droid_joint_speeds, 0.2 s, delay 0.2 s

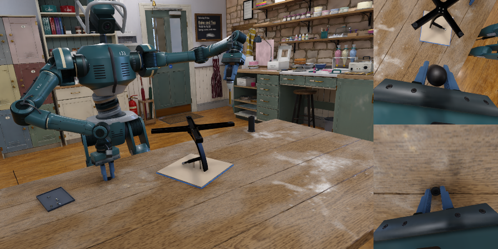R joints 54 37 -91 99 -123 73 54, 383 -145 15, 0 0 -100, 22 -98 0, 23. L joints 95 82 -79 77 -67 98 107, 428 490 374, 12 -42 -90, -96 -29 0, 34. Torso joints 461. Base. Camera 1445 -339 515, -84 47 -27, 50 86 -6

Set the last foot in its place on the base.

[0.15, -0.04, 0.09, 0.15, 0.13, 0.23, 0.08, 0.91, 0.00, 0.00, 0.00, 0.00, 0.00, 0.00, 0.00, 1.00, 0.000, 0.000, 0.000, 0.00]
